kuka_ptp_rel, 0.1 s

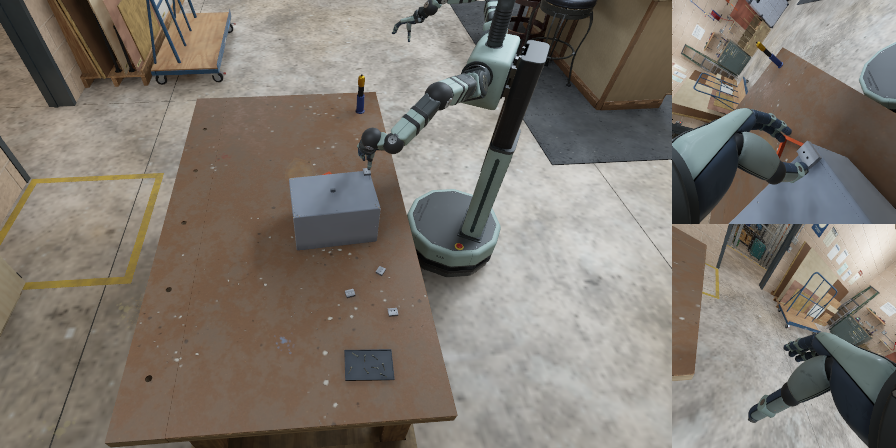R joints 148 64 32 109 45 10 -34, 542 -358 280, 17 15 -97, 96 -27 13, 81, tips 13 -10 103, 18 89 104, 3 89 105, -11 90 102. L joints 153 64 -48 54 -66 -71 -64, 331 600 237, -3 1 -100, -57 82 3, 42, tips 13 -12 104, 20 -67 105, 5 -66 105, -9 -34 55. Torso joints 740. Base. Camera -83 1746 1251, 29 -60 -75, -90 -43 0

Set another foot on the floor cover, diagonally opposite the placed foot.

L: PTP_REL {A1 0.52, A2 -0.05, A3 -0.13, A4 -0.03, A5 -0.05, A6 -0.37, A7 0.24}
L: GRIP(42.3)
